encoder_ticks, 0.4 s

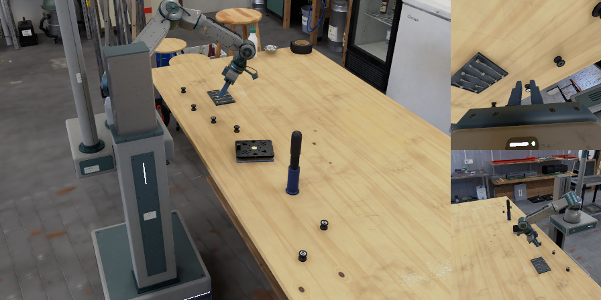R joints 42 63 -56 90 54 89 10, 225 -451 88, 13 46 -88, -85 51 15, 16. Torso joints 496. Base. Camera -1564 210 1006, 79 -30 -54, -36 -93 -1
2524,2766,1410,3068,2664,3062,2160,16,496,0,0,2048

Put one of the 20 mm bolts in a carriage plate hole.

2534,2828,1485,2872,2648,3144,2137,16,495,0,0,2048
